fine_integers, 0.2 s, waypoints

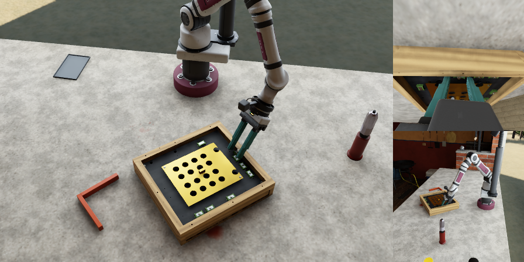R 371 178 68, 41 -37 -83, 76 64 9, 33. Camera 1135 170 966, -67 -10 -73, -15 99 0
37127,17775,6787,11131,23140,-2148,3320

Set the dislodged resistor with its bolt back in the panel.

37237,17786,6527,11247,23112,-2015,3319
